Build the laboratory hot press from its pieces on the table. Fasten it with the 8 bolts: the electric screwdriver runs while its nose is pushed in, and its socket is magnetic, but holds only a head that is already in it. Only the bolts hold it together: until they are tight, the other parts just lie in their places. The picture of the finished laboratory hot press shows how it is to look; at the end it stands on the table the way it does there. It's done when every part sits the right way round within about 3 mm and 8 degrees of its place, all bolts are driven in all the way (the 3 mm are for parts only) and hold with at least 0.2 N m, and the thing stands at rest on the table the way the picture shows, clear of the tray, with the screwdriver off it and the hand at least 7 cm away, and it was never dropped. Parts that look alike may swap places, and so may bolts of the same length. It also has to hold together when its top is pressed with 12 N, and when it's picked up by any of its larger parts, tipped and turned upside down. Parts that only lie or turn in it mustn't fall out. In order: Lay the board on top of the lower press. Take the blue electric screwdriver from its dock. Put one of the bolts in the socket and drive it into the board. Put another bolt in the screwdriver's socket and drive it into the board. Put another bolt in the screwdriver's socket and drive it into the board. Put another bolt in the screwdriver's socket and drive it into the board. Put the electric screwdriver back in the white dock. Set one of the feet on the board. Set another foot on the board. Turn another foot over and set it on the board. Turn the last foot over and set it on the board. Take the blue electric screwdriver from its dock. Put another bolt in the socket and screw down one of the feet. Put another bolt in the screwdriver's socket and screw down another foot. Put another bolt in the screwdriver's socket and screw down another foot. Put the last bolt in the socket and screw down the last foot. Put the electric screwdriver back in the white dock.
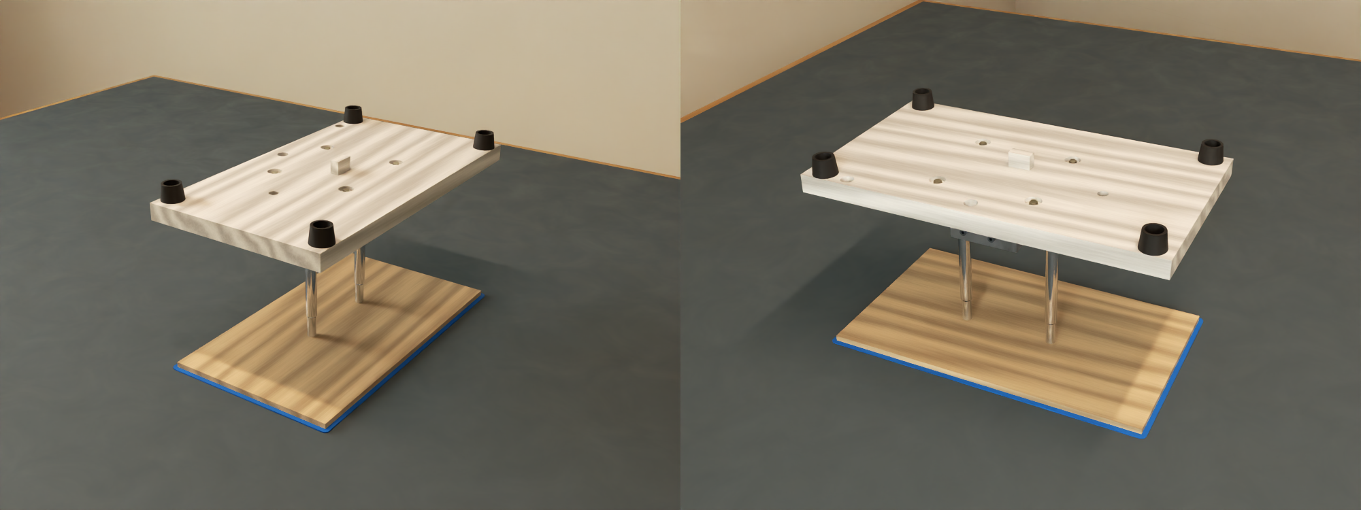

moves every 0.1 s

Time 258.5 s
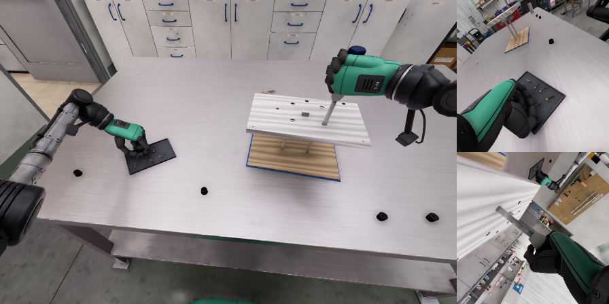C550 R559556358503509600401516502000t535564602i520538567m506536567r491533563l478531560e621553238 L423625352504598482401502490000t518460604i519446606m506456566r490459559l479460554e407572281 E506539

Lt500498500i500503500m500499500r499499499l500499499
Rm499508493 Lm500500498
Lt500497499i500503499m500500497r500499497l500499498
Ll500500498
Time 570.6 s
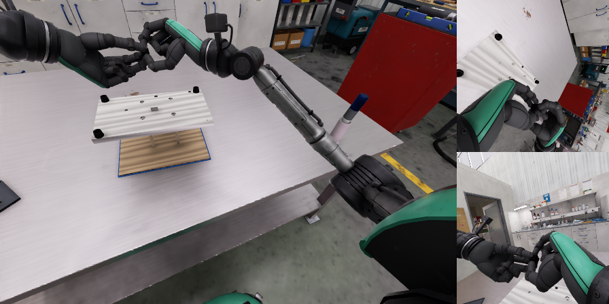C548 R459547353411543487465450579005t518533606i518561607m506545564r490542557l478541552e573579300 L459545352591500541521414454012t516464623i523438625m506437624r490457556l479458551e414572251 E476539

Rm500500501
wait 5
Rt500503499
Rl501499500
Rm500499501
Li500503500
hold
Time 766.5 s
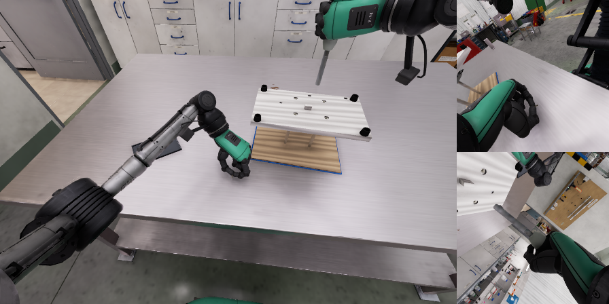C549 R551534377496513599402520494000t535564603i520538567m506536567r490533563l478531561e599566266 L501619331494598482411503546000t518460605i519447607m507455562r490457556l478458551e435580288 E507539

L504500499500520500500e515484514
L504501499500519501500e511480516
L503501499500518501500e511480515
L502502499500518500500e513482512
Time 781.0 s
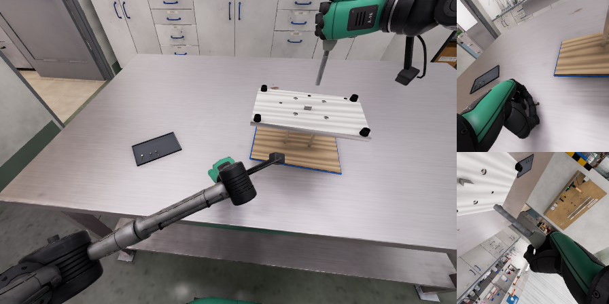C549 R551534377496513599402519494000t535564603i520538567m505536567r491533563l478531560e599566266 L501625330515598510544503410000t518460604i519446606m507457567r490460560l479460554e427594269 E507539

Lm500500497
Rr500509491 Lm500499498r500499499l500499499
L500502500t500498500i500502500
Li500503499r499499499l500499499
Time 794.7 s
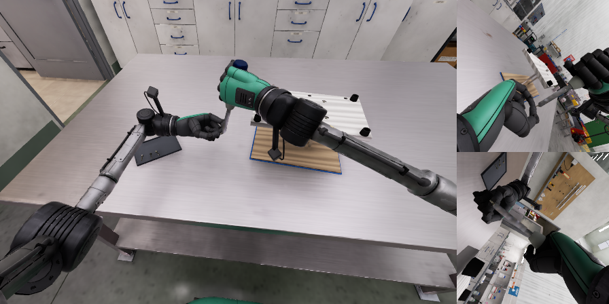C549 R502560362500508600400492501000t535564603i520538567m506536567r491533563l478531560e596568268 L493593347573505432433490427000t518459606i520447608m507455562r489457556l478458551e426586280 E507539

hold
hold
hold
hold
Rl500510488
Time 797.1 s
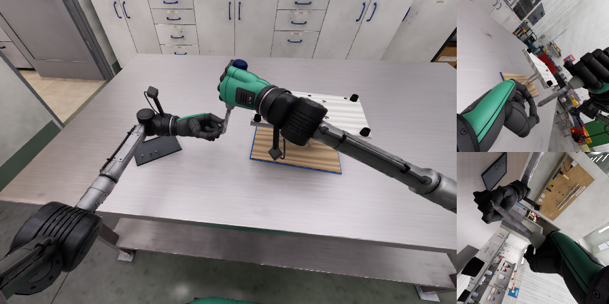C549 R502560362500508600400493500000t535564603i520538567m505536568r490533563l478531560e596567268 L493593347573505432433490427000t519459606i520447608m507455562r489457556l478458551e426586280 E507539

Li500505497
Rr500509492
hold
hold
Rr499509492 Lt501495498
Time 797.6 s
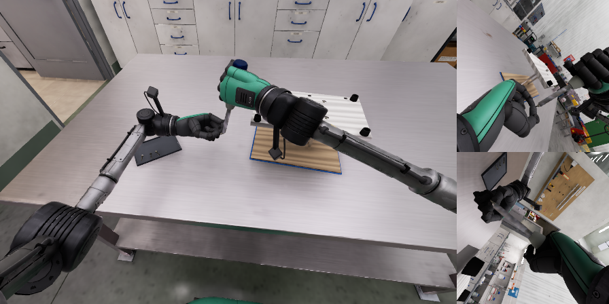C549 R502560362500508600400493500000t535564603i520538567m505536567r491533563l478531560e596567268 L493593347573505432433490427000t519459606i519447608m507455562r489457556l478458551e426586280 E507539

hold
hold
hold
hold
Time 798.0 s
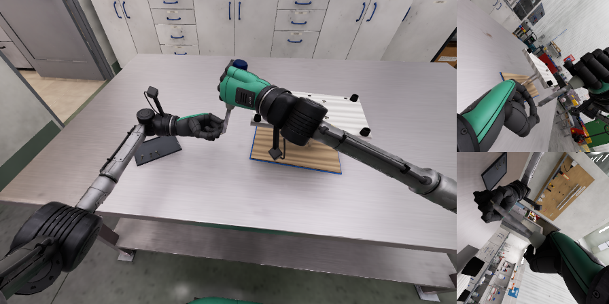C549 R502560362500508600400493500000t535564603i520538567m505536567r491533563l478531560e596567268 L493593347573505432433490427000t519459606i519447607m507455562r489457556l478458551e426586280 E507539

hold
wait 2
R501497499
Lt500495497
R499498500r498509492
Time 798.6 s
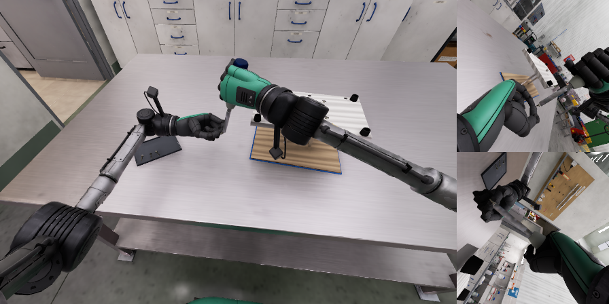C549 R502559362500508600400493500000t535564603i520538567m505536567r491533563l478531560e596567268 L493593347573505432433490427000t519459606i519447607m507455562r489457556l478458551e426586280 E507539

hold
R499501500
hold
R500501499499502500500
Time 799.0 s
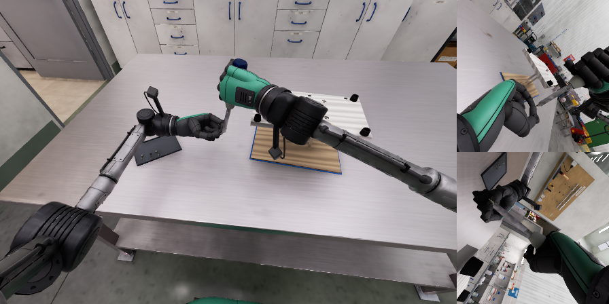C549 R502560362500508600400493500000t535564603i520538567m505536567r490533563l478531560e596567268 L493594347573505432433489427000t519459606i519447607m507455562r489457556l478458551e426586280 E507539

R501501499499504500500
R502501499498506501500r499509492
R503500499498509501500l499510489
R504500499497511500500
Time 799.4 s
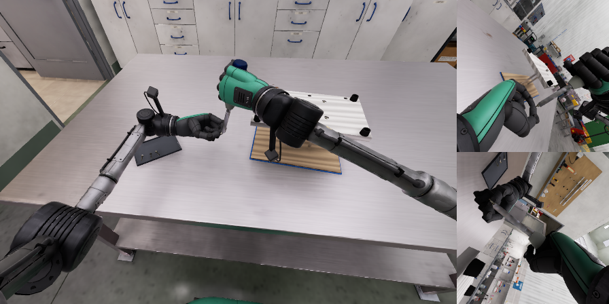C549 R503560362508511599401492509000t535564603i520538567m505536567r490533563l478531560e593570268 L493593347573505432433489427000t518459606i519447607m507455562r489457556l478458551e426586280 E507539

R505501498497513500500 Li501504498
R504501498496515501500
R505501498496516501500l500509489
R505501497496517500500
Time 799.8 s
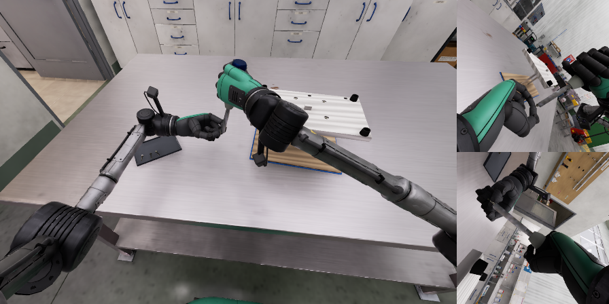C549 R506561361528516595405493529000t535564603i520538567m505536567r490533563l478532561e587574270 L493593347573505432433490427000t518459606i519447608m507455562r489457556l478458551e425586280 E507539

R506501496495517500500r500509492e480505508
R506501496495518501500l500509488
R505501496495518501500
R504501495495518501500
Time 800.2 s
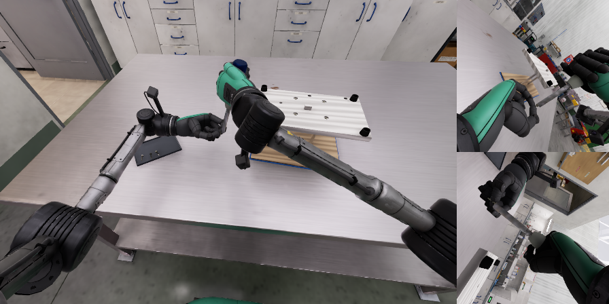C549 R510562360550522583415495553000t535564603i520538567m505536567r491533563l478532560e578577273 L493593347573505432433490427000t518459606i519447608m507455562r489457556l478458551e426586280 E507539

R504501495495517500500r499509492
R504501495495517500500
R504501494495518501500
R504500494496518501500
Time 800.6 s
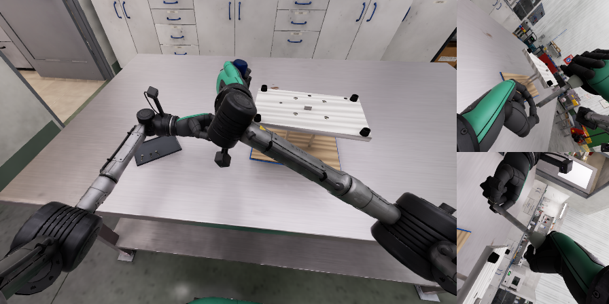C549 R512563357567527569428498570000t535564603i520538567m505536567r491533563l478532560e568577276 L493593347573505432433490427000t518459606i519447608m507455562r489457556l478458551e426586280 E507539

R503500494496517500500
R502500494495517500500l500508488
R502500494496516501500
R502500494496514501500
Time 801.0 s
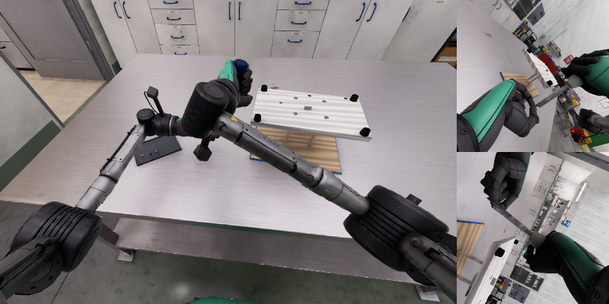C549 R514564354583532546450503587000t535564603i520538567m505536567r491533563l478531560e558576279 L493593347573505432433490427000t518459606i519447608m507455562r489457556l478458551e426586280 E507539

R501500495497512500500
R500500496497510500500
R500500497498507500500r498509492e492493505
R501499498499505500500
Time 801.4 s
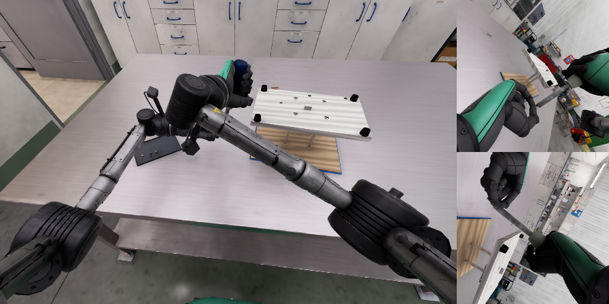C549 R515564352588534532464507593000t535564603i520538567m505536567r491533563l478531560e552574281 L493593347573505432433490427000t518459606i519447608m507455562r489457556l478458551e426586280 E507539

R501499499499503501500e500494504
R500499499
hold
Rr499509492
hold
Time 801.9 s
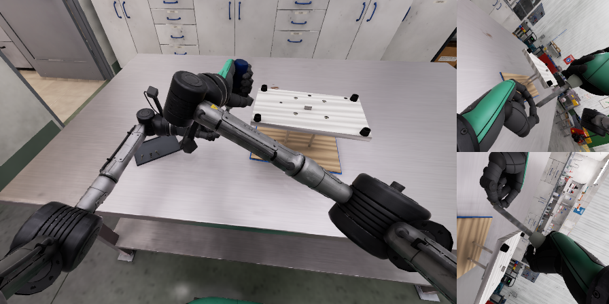C549 R515564351589535530466507594000t535564603i520538567m505536567r490533563l478531560e552572282 L493593347573505432433490427000t518459606i519447608m507455562r489457556l478458551e426586280 E507539

hold
hold
Rl501509487
hold
hold
Lt501494496
hold
hold
hold
Rr499509492
hold
hold
Rl500508488
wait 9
Rm500508493
hold
hold
hold
hold
hold
hold
hold
Lt502494496
hold
hold
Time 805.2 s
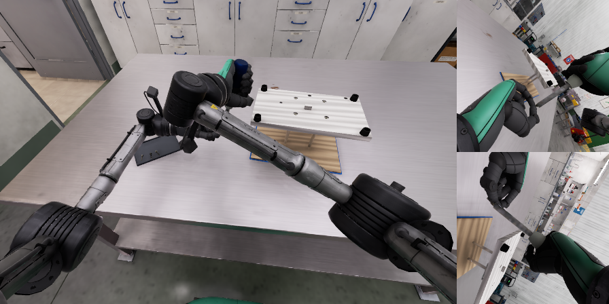C549 R515564351589535530466507594000t535564603i520538567m506536567r491533563l478531560e552572282 L493593347573505432433490427000t519459606i519447608m507455562r489457556l478458551e426586280 E507539

R500498500
R501497500i501508490
R501498501
hold
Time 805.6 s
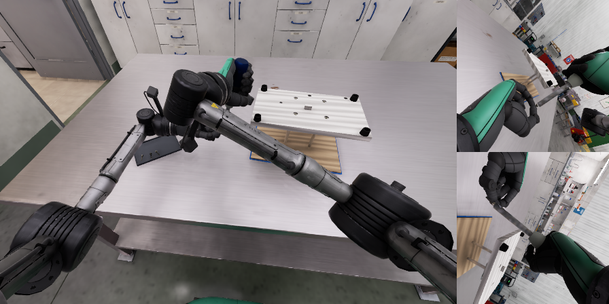C549 R515564352589535530466507594000t535564603i520538567m506536567r491533563l478531560e552572282 L493593347573505432433490427000t519459606i519447608m507455562r489457556l478458551e426586280 E507539

R500501500
R499501500
R499501500501499500500 Lt500494496
R499499501501497500500
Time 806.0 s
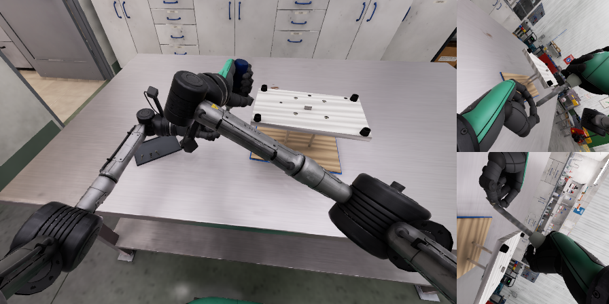C549 R515564352589534530466507594000t535564603i520538567m506536567r491533563l478531560e552572282 L493593347573505432433489427000t519459606i519447608m507455562r489457556l478458551e425586280 E507539

R500499502502494500500
R500499502502492500500
R499499502503490500500
R498499504503488500500
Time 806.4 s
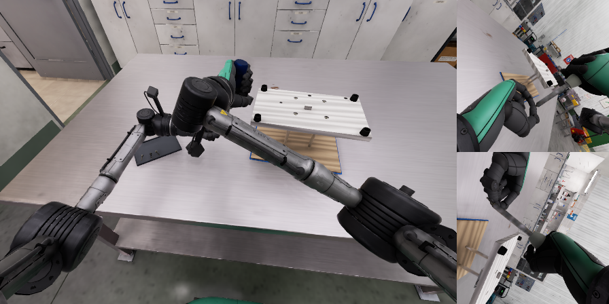C549 R515564353585533541455504589000t535564603i520538567m506536567r491533563l478531560e556574281 L493593347573505432433490427000t519459606i519447608m507455562r489457556l478458551e426586280 E507539

R498499505504486500500
R498499505504484500500l500509489
R497498505504483500500
R497498505504483499500 Lt501494496
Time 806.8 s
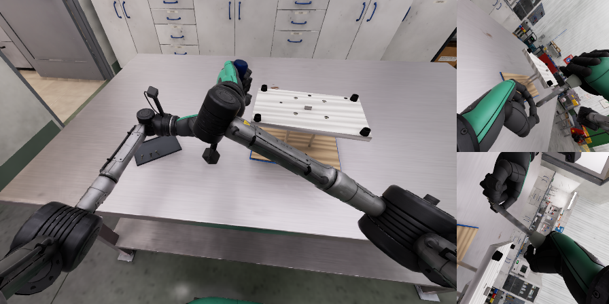C549 R513564356574530561437499577000t535564603i520538567m506536567r491533563l478531560e565576278 L493593347573505432433490427000t519459606i519447608m507455562r489457556l478458551e426586280 E507539

R496498504505483499500
R496499504505483500500e527498493
R495498504504482500500
R495497504504482500500
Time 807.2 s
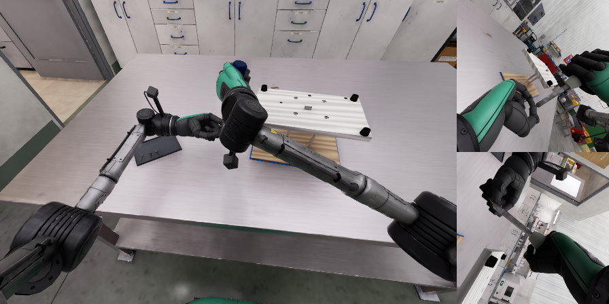C549 R510563359556524579419495559000t535564603i520538567m506536567r491533563l478531560e576575275 L493593347573505432433490427000t519459606i519447608m507455562r489457556l478458551e426586280 E507539

R495497504505483500500
R495497503505483500500
R495497503504482499500
R495497503504482499500
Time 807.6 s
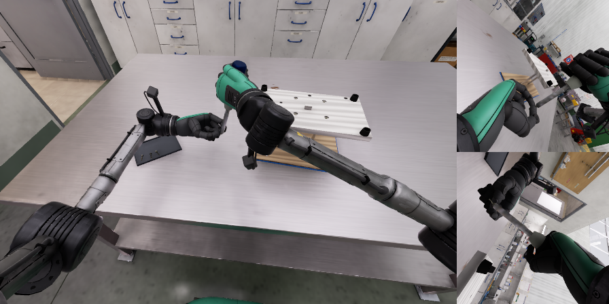C549 R507562361535518592407493537000t535564603i520538567m506536567r491533563l478532560e585574271 L493593347573505432433490427000t519459606i519447608m507455562r489457556l478458551e426586280 E507539

R494497502504483500500
R494498502504484500500
R495498501504485500500
R496498501503487500500
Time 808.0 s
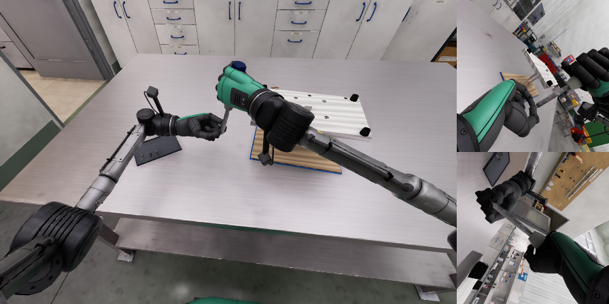C549 R503561362513511599401492514000t535564603i520538567m506536567r491533563l478532560e592571269 L493593347573505432433490427000t519459606i519447608m507455562r489457556l478458551e425586280 E507539

R497498501502490500500
R498498500502492500500i500508490l500508488
R498499500501494499500
Rm499508493
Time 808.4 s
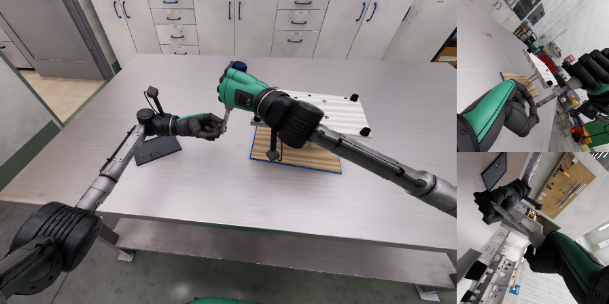C549 R502561362501508600400492501000t535564603i520538567m506536567r491533563l478531560e595568268 L493593347573505432433489427000t519459606i519447608m507455562r489457556l478458551e425586280 E507539

R500499500500499500500
R500499500500499500500
hold
hold
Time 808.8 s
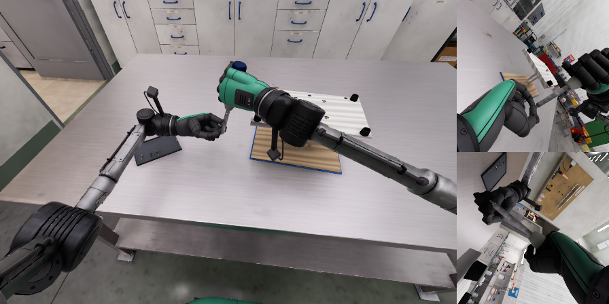C549 R502561362499508600400492500000t535564603i520538567m505536567r491533563l478531560e596567268 L493593347573505432433490427000t519459606i519447608m507455562r489457556l478458551e426586280 E507539

hold
hold
Rm500508493l500509489
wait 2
R500499499500500499500
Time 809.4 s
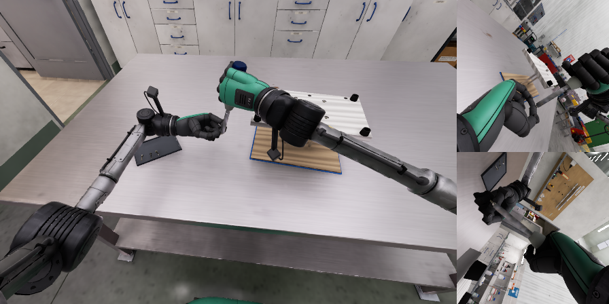C549 R502561362499508600400492500000t535564603i520538567m505536567r491533563l478531560e596567268 L493593347573505432433490427000t519459606i519447608m507455562r489457556l478458551e425586280 E507539

hold
hold
hold
hold
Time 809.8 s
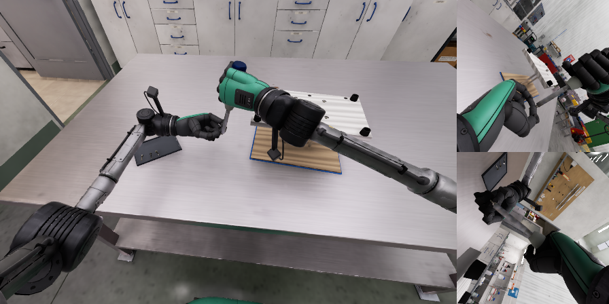C549 R502561362499508600400493500000t535564603i520538567m505536567r491533563l478531560e596567268 L493593347573505432433490427000t519459606i519447608m507455562r489457556l478458551e426586280 E507539

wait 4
Ri501508490
hold
hold
hold
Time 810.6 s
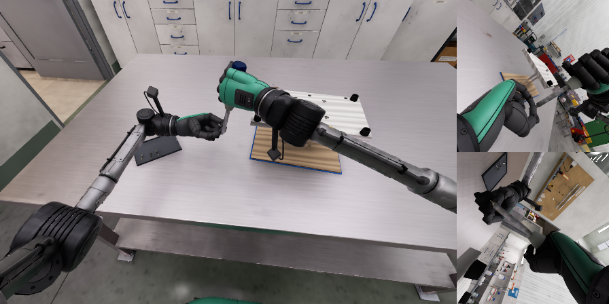C549 R502561362499508600400493500000t535564603i520538567m505536567r491533563l478531560e596567268 L493593347573505432433490427000t519459606i519447608m507455562r489457556l478458551e426586280 E507539

hold
Lt501495497
hold
Rm500508494
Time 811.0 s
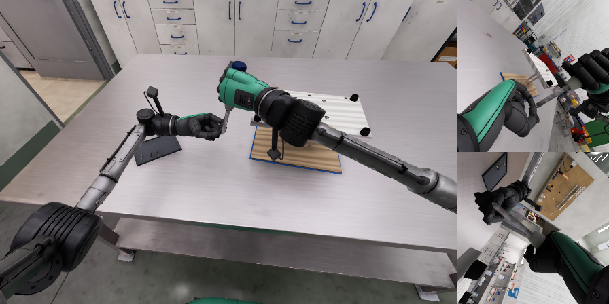C549 R502561362499508600400493500000t535564603i520538567m505536567r491533563l478531560e596567268 L493593347573505432433490427000t519459606i519447608m507455562r489457556l478458551e426586280 E507539

hold
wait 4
Rm500508493
hold
R501498500 Lt501494497i501505497
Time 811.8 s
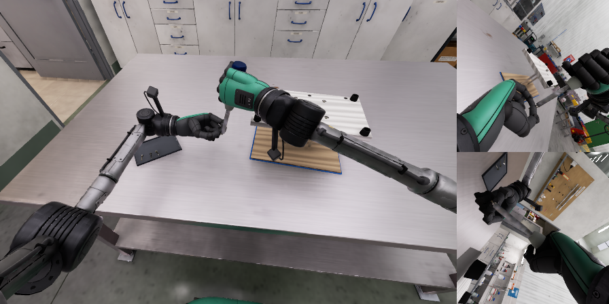C549 R502561362499508600400493500000t535564603i520538567m506536567r491533563l478531560e596567268 L493593347573505432433490427000t519459606i519447608m507455562r489457556l478458551e426586280 E507539

R501497500
R501496499
R500497499l501509490
hold
